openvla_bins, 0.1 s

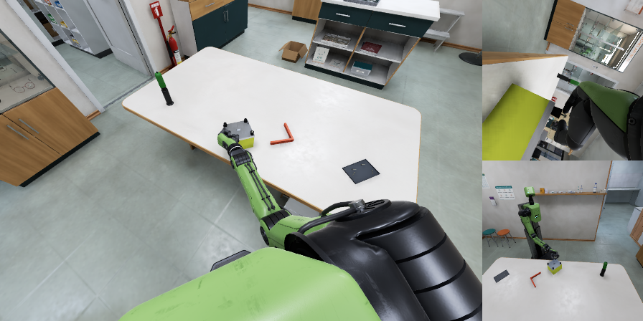R -49 -133 846, 26 -64 72, -96 -23 15, 7, tips 17 31 106, 18 63 108, 6 43 74, -10 40 66. Base. Head -22 56. Camera 1505, 0 -56 -83

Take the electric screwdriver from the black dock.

129 126 129 132 128 128 19 128 128 128 128 128 128 128 128 128 128 128 128 128 128 128 128 128
